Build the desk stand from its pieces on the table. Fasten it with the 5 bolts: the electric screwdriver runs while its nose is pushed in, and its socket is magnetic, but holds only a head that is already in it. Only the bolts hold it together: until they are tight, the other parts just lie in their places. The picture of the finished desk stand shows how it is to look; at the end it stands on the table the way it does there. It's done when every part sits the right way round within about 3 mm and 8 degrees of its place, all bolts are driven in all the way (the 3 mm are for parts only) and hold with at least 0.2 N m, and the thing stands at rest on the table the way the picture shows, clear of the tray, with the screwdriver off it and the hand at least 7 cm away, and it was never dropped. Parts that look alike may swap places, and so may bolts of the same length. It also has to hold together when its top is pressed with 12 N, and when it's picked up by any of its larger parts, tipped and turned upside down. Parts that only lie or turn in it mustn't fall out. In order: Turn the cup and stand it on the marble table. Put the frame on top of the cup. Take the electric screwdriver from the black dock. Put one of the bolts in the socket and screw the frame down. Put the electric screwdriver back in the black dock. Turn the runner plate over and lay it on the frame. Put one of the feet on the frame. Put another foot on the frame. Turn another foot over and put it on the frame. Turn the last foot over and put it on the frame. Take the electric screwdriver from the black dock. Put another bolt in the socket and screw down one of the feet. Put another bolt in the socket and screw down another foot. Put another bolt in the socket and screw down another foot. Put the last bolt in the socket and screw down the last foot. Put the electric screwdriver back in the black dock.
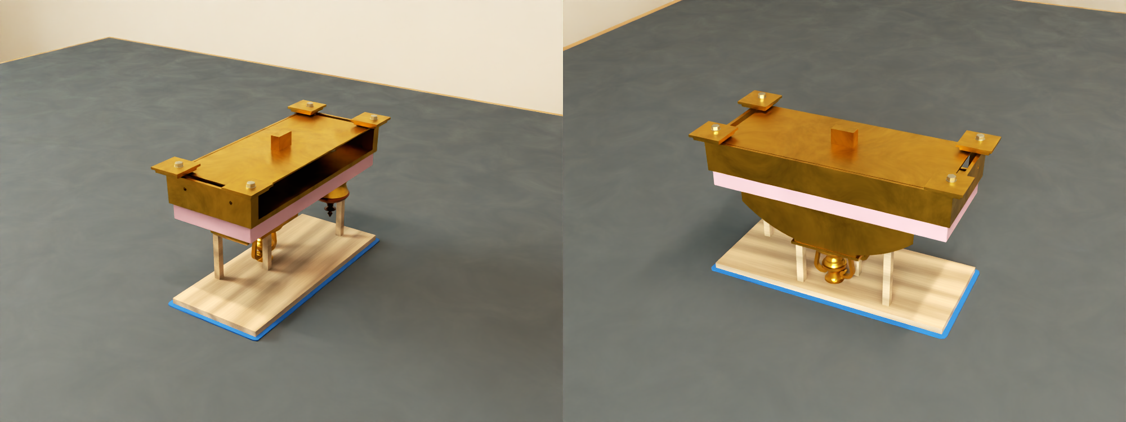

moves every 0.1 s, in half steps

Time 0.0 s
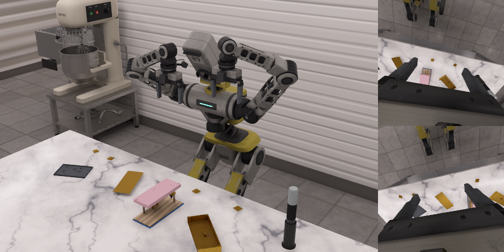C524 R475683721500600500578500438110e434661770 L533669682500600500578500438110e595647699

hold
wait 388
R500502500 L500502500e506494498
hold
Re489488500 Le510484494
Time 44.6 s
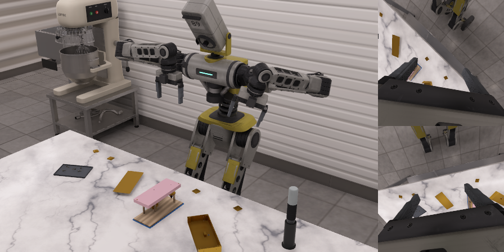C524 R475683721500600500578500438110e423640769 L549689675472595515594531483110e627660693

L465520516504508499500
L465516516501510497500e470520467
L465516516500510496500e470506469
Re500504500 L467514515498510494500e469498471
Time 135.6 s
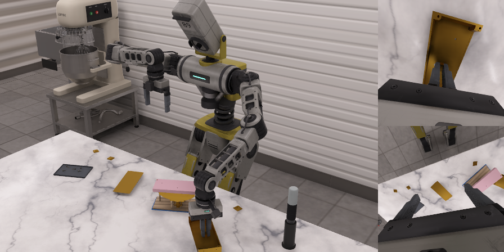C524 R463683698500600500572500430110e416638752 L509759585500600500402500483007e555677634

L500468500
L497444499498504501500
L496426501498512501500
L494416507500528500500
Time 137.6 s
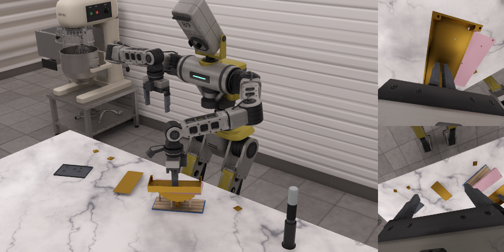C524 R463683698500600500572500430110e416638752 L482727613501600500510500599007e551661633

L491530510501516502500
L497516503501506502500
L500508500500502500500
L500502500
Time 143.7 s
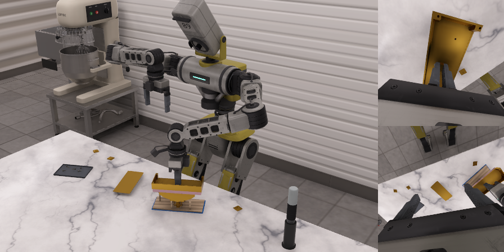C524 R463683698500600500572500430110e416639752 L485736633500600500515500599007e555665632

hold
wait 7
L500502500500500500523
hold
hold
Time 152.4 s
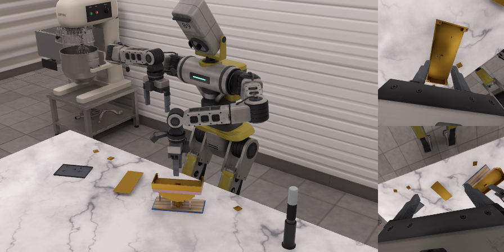C524 R463683698500600500572500430110e416639752 L485721633500600500515500599058e557659632

L542488475500490500500e539490501
L557484464500484500500
L568480455500480500500
L577476450500478500500
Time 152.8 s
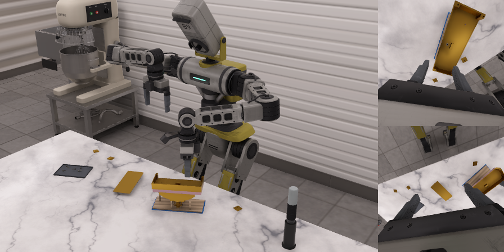C524 R463683698500600500572500430110e416639752 L496718625500600500504500600057e568658633

L581474448500478500500
L581474448500478500500e564492515
L579476449500476500500
L578478452500476500500
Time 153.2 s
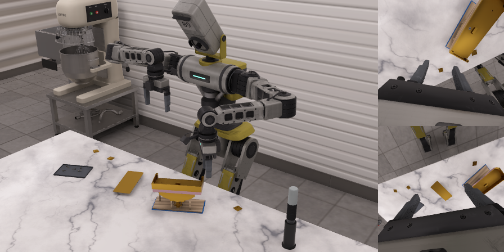C524 R463682698500600500572500430110e416638752 L514712614500600500486500599057e583657637

L578478452499478498500
L577472450499478498500
L579472449500478500500
L581474450500478500500
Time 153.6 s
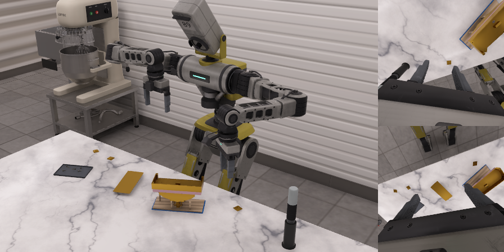C524 R463683698500600500572500430110e416638752 L531707603500600500470500595057e593657641

L581474450499476498500
L581474450499476498500
L581478450500478500500
L582480448500478500500
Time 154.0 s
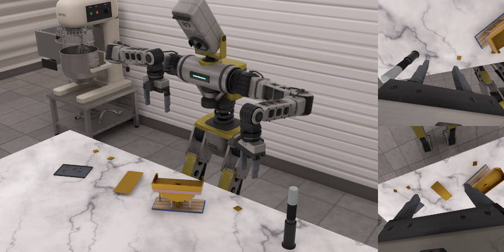C524 R463683698500600500572500430110e416638752 L549701593500600500454500589057e598658644

L580478446499476498500
L578476447499476498500
L578476447500478500500
L576478448500478500500
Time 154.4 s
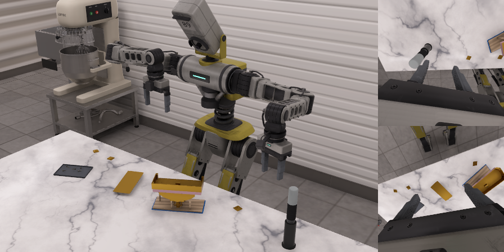C524 R463683698500600500572500430110e416638752 L566696581499600501439499579057e598657644

L570480455499480498500
L560482461497482499500
L541496473497488499500
L524512484499494498500
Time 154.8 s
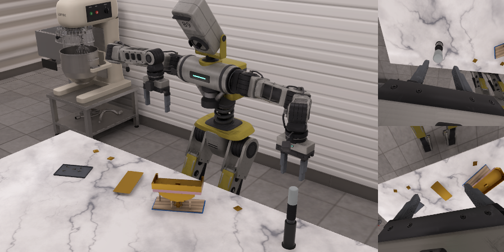C524 R463683698500600500572500430110e416638752 L579693573499600500429499570057e594655642

L510516492
L501510497
hold
L500502500
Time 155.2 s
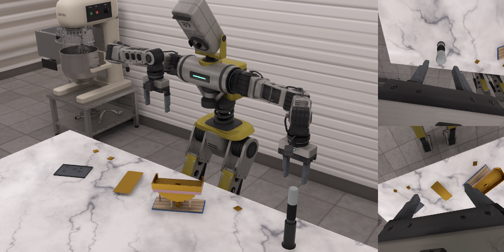C524 R463683698500600500572500430110e416638752 L580696572500600500428500570057e593656641

hold
hold
hold
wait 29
L500504500
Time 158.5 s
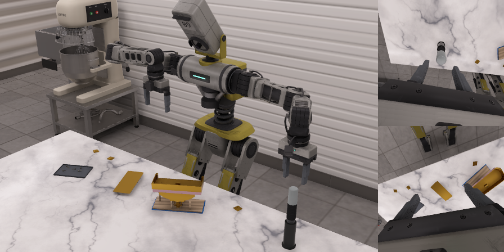C524 R463683698500600500572500430110e416638752 L580696572500600500429500570057e593656641

L500514500
L499528498
L499546498
L500560500
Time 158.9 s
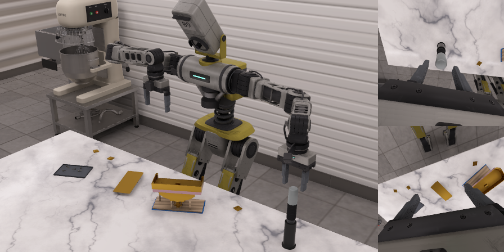C524 R463683698500600500572500430110e416638752 L580704572500600500429500570057e594658642

L498574501
L497578499
L497572499501500502500
L497560499
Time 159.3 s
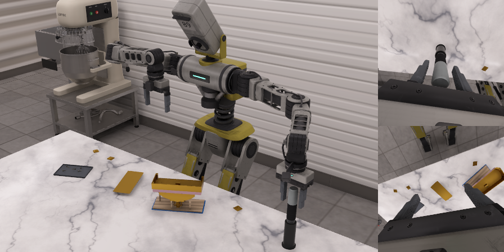C524 R463683698500600500572500430110e416638752 L580720572500600501428499570057e595662642

L497540499
L499524498
L502514499
L501508502
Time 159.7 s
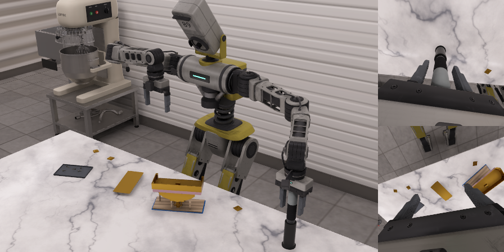C524 R463683698500600500572500430110e416638752 L580724571499600500429499570057e594663642

L501504502
hold
L503506501500500500460
L503506501500500500460
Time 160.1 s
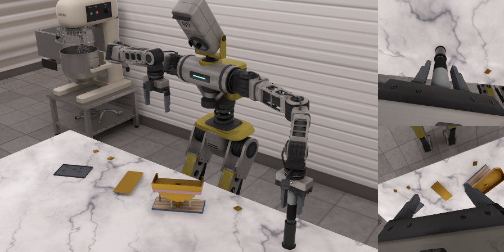C524 R463683698500600500572500430110e416638752 L580724572499600500429500570034e595663642

L503506501502500499460
L499506503502500499470
hold
hold
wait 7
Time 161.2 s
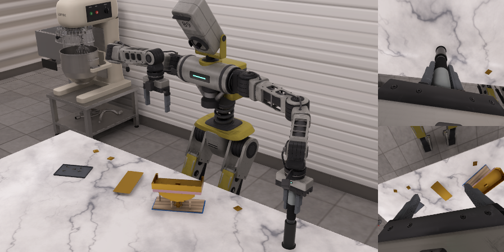C524 R463683698500600500572500430110e416638752 L580724571500600499428500570030e595663642

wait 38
L499500503
L501490502
L501472502
L501450502
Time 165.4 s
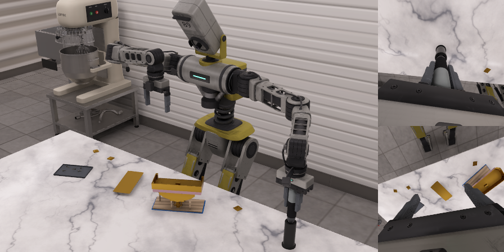C524 R463683698500600500572500430110e416638752 L580721572500600500428499570030e595663642

L500434500
L501426502
L499426503
L496434501499500498500
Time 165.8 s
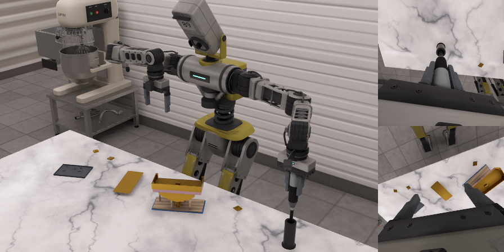C524 R463683698500600500572500430110e416638752 L580706572500600500428500570030e595659642

L489444504
L481448516
L467456535
L447466556
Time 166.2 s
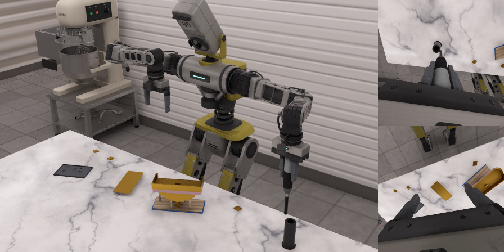C524 R463683698500600500572500430110e416638752 L574696577501600500428501570030e596657643

L435476569
L433478570
L433480570
L431480571
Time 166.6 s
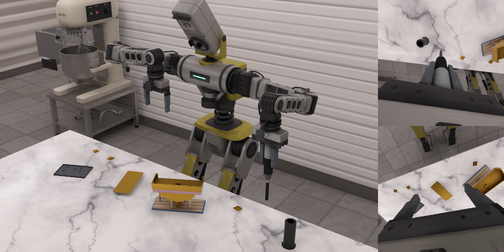C524 R463683698500600500572500430110e416638752 L560691592501600499428501570030e602658646

L428478572
L427476575
L428476574e491488493
L430478573
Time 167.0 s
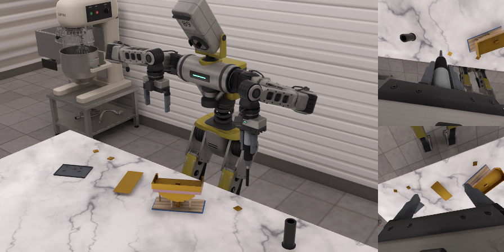C524 R463683698500600500572500430110e416638752 L547687606501600499428501570030e601657646

L435482569
L441486562
L452486547
L466488533e484488491
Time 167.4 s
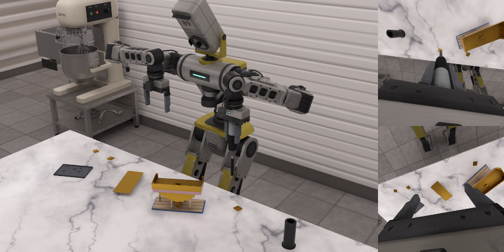C524 R463683698500600500572500430110e415638752 L533683620500600499428501570030e597656643

L478492522
L487496512
L493500505
L497500503
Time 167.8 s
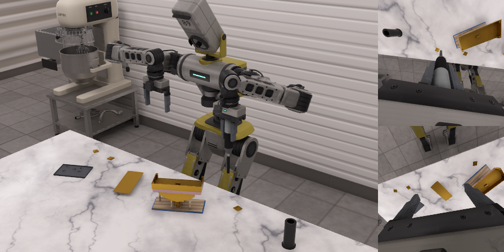C524 R463683698500600500572500430110e415637752 L531683622500600500428500570030e595654642

hold
hold
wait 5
B500500501
R503500497500498500500 L504498500500498500500 B500500510
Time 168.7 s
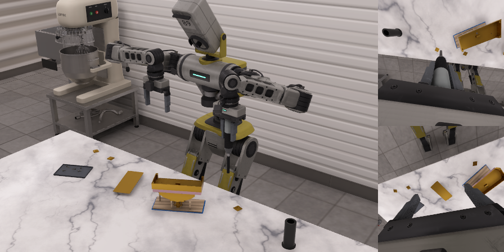C524 R463683698500600500572500431110e415637752 L531683622500600500428500569030e595654642

R511500489500494500500 L522498502500494500500 B500500526
R522500478500490500500 L548498502500490500500 B500500544
R531500475500488500500 L562498505501488502500 B500500557
R530500477500488500500 L558498509501488502500 B500500564
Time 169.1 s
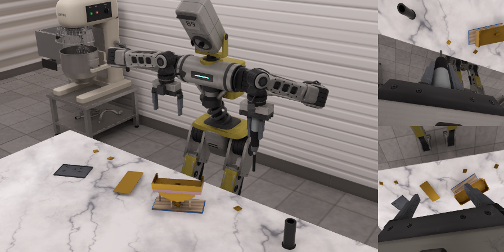C524 R474683687501600501583500444110e420637734 L555683625500600500417500555030e614656656

R522500485500490500500 L541498511500492500500 B500500566
R512500491 L521498509499496498500 B500500562
R500500500 L501498502 B500500554
R488500507498504501500 L482498492500504500500 B500500541
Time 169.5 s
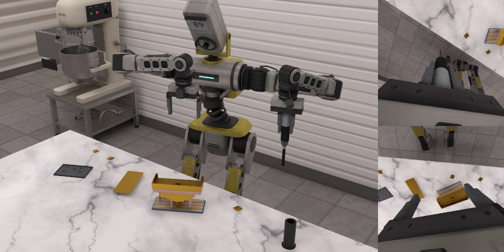C524 R492683677500600501594500466110e428638712 L585683635500600500406500534030e634657678

R475500512498508501500 L464498484500508500500 B500500524
R465500514500512500500 L448498478502512499500
R464500517502514499500 L443498476500514500500
R473500513500510500500 L454498482500510500500
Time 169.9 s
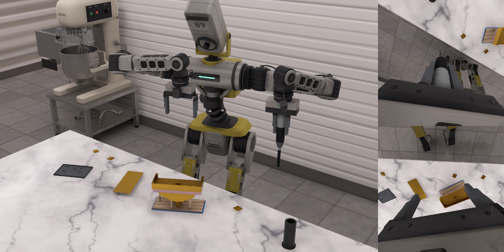C524 R487683679500600501592500460110e425638712 L578683632500600500408500540030e631655674

R486500508500506500500 L477498490
R495498504 L494498496500502500500
hold
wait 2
L498498501
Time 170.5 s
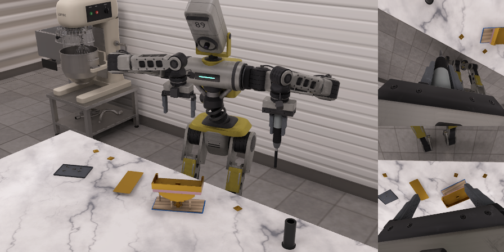C524 R486683680500600501591500459110e423638714 L576683631500600500409500541030e629655672

hold
L500498500
hold
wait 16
R494502502500502500460
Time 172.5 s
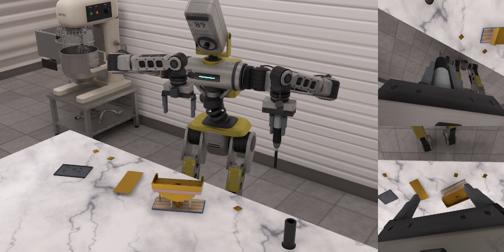C524 R486683680500600501591500459110e423638713 L576683631500600500409500541030e629655672

R483506505500506500460
R467516509500510500460
R447528513500516500460
R431536515500522500460
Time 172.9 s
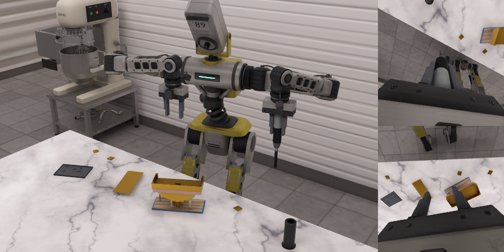C524 R479686681500600501588500452038e418641718 L576683631500600500409500541030e629655672

R418542516500524500474
R414546517500526500500
R414546522500528500500
R412544522501528502500e458524573
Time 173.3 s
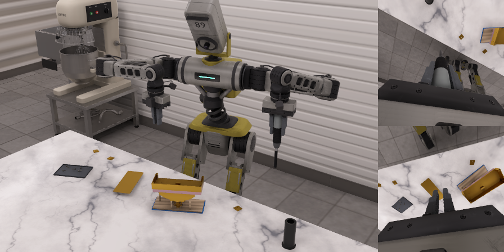C524 R461696685501600500577500436012e406648732 L576683631500600500409500541030e629655672

R414544522501526502500
R415544519500526500500
R414546522500528500500
R412546522500528500500
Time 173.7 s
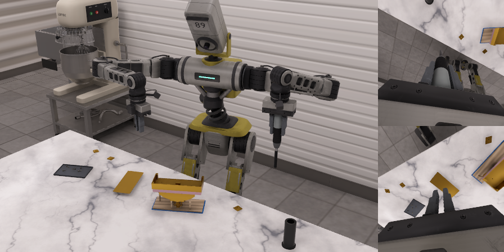C524 R442706690501600501562500421012e399654748 L576683631500600500409500541030e629655672

R413546520501526502500
R411546521501526502500
R409544521498526501500
R409542521498528501500e496508553
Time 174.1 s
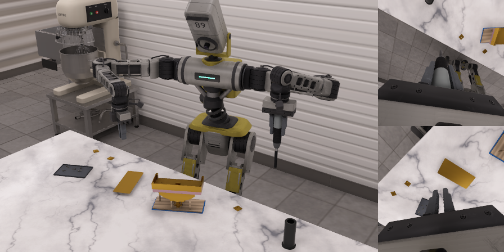C524 R423716694500600500545500411012e397659762 L576683631500600500409500541030e629655672

R409544521500528500500
R409546521501526502500
R410546523501526502500
R413544524500528500500
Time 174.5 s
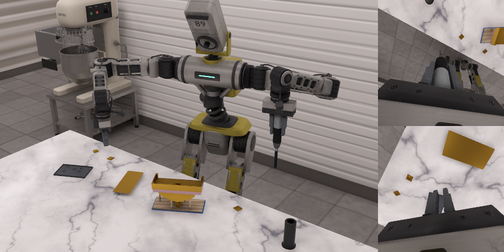C524 R403725699500600501526501403012e397660770 L576683631500600500409500541030e629654672

R413544524498528501500
R414544522499526503500
R415544519501526502500
R414542517500526500500
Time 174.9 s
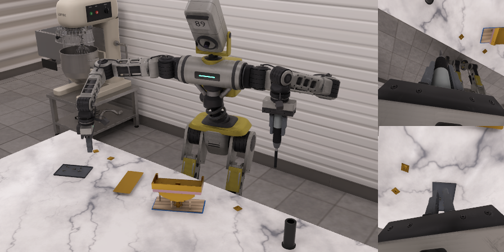C524 R384735704500600501505501400012e397663772 L576683631500600500409500541030e629654672

R414540517498528501500
R420540515498526501500
R430538513501522502500
R446536511501516502500
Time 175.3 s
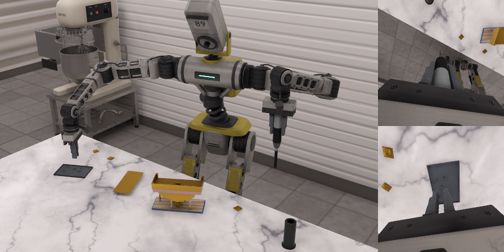C524 R367744707500600500486501401012e397666768 L576683631500600500409500541030e629654672

R470534506498510501500
R488528503498504501500
R498516501
R502508499
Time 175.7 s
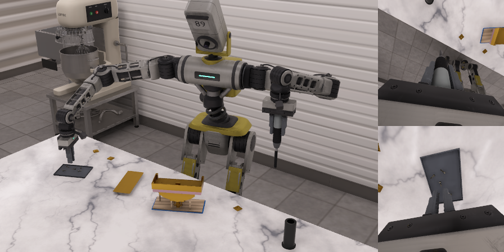C524 R363750708500600500482500402012e397668766 L576683631500600500409500541030e629654672

hold
R500502500
R500502500
hold
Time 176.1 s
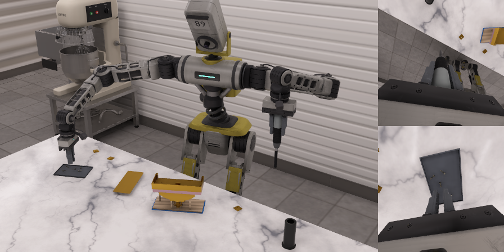C524 R363751708500600500482500402012e397668766 L576683631500600500409500541030e629654672

hold
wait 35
R500508500
R501518502
R501528502500498500500
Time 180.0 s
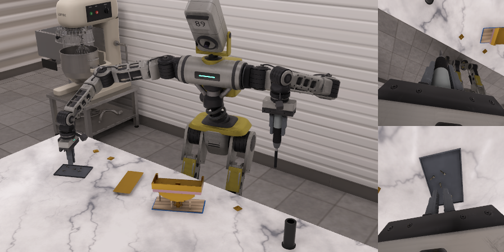C524 R363752708500600500482500402012e398669765 L576683631500600500409500541030e629654672

R498532501
R498530501
R498522501500498500500
R499516503
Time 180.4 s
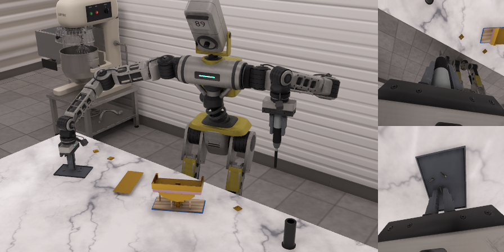C524 R363759708500600500483500401012e398672763 L576683631500600500409500541030e629654672

R500508500
R499504498
hold
hold
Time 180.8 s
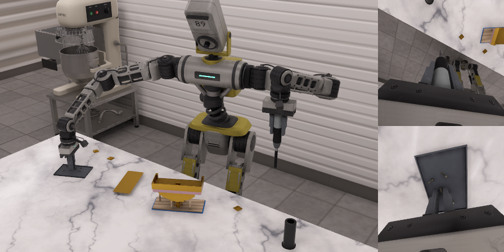C524 R363760708500600500484500401012e398672762 L576683631500600500409500541030e629654672

R500502500500500500497
hold
R500502500500500500497
hold
